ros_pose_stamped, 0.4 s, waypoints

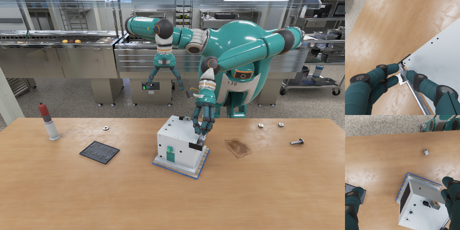R 309 -396 260, 0 0 -100, 0 100 0, 126, tips 0 -75 146, 12 74 147, -12 74 147. L 541 -265 192, 56 -17 -81, -78 -45 -44, 11, tips 0 15 145, 12 -14 147, -12 -14 147. Base. Camera 1094 -365 607, -84 0 -54, 0 100 0
right_pose: {position: {x: 0.3095, y: -0.3959, z: 0.2595}, orientation: {x: 0.001, y: 1.000, z: -0.002, w: 0.001}}
right_gripper: {position: 0.1261}
right_thumb: {thumb_x: 0.0000, thumb_y: -0.0749, thumb_z: 0.1456}
right_index: {index_x: 0.0115, index_y: 0.0736, index_z: 0.1467}
right_middle: {middle_x: -0.0115, middle_y: 0.0736, middle_z: 0.1467}
left_pose: {position: {x: 0.5412, y: -0.2647, z: 0.1924}, orientation: {x: -0.799, y: 0.516, z: -0.297, w: 0.083}}
left_gripper: {position: 0.0112}
left_thumb: {thumb_x: 0.0000, thumb_y: 0.0146, thumb_z: 0.1451}
left_index: {index_x: 0.0115, index_y: -0.0137, index_z: 0.1468}
left_middle: {middle_x: -0.0115, middle_y: -0.0137, middle_z: 0.1469}
base: {forward: 0.0000, left: 0.0000, turn_left: 0.000}

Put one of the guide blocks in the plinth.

right_pose: {position: {x: 0.3094, y: -0.3959, z: 0.2596}, orientation: {x: 0.001, y: 1.000, z: -0.001, w: 0.001}}
left_pose: {position: {x: 0.5200, y: -0.2360, z: 0.2121}, orientation: {x: -0.857, y: 0.428, z: -0.283, w: 0.049}}
left_gripper: {position: 0.0260}
left_thumb: {thumb_x: 0.0000, thumb_y: 0.0221, thumb_z: 0.1455}
left_index: {index_x: 0.0115, index_y: -0.0210, index_z: 0.1468}
left_middle: {middle_x: -0.0115, middle_y: -0.0209, middle_z: 0.1469}
